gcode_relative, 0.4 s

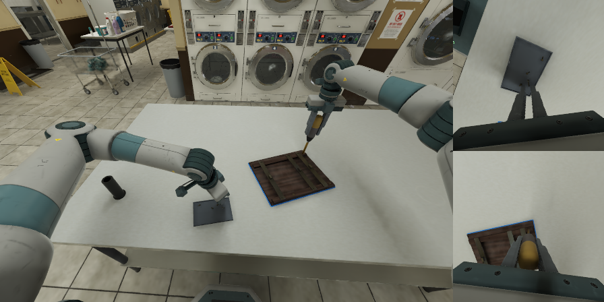R 757 -353 163, 0 -1 -100, -1 -100 1, 35. L 468 47 40, 17 -18 -97, 74 68 0, 14. Base. Camera 137 4 624, 72 4 -70, 5 -100 0

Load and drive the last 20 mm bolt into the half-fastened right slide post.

T1 G91 G1 X0.0 Y0.0 Z0.0 A0.0 B0.0 C0.0 S25.2
T2 G91 G1 X0.9 Y-0.3 Z-9.5 A0.0 B0.0 C0.0 S10.9
